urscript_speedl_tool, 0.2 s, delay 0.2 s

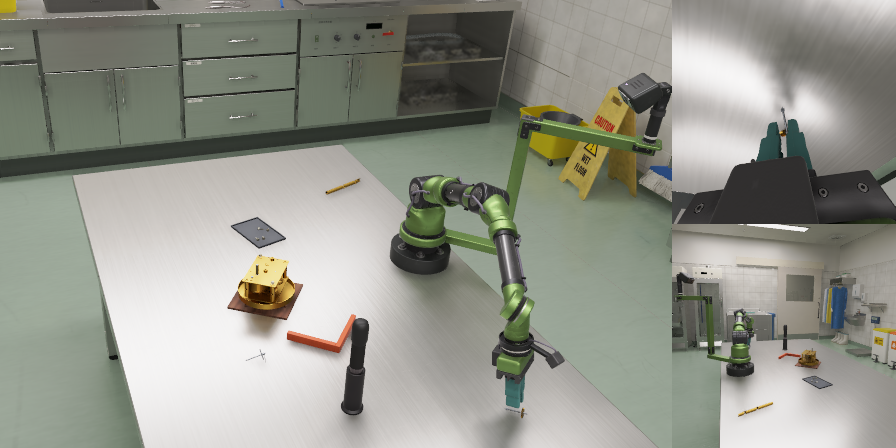R 449 1039 1121, 14 98 -12, 54 2 84, 11. Camera 1079, 3 50 87, 100 -7 0

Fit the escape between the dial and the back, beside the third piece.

speedl(in_tool([0.001, 0.003, 0.034, 0.00, 0.00, 0.00]), a=5)
rq_move(224)
